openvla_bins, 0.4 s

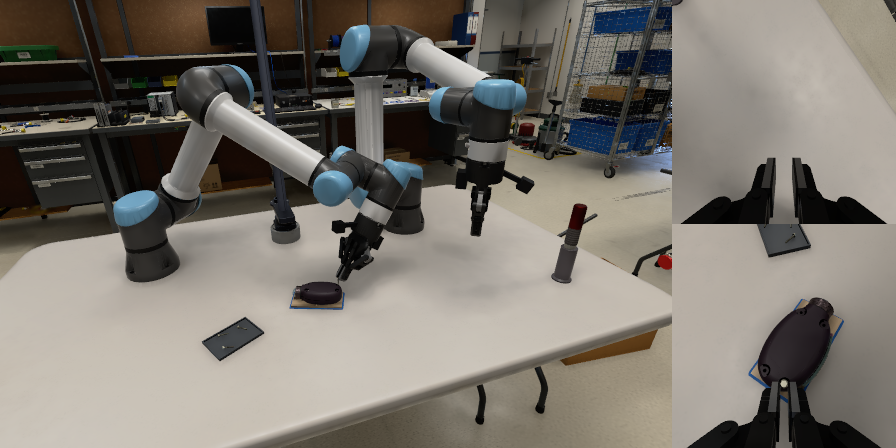R 22 119 929, -45 88 11, -48 -35 80, 6. L 315 -1 815, 4 91 42, -39 40 -83, 14. Camera 581, -4 -90 -43

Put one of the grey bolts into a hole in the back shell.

128 131 129 128 128 128 0 128 128 128 128 128 128 42
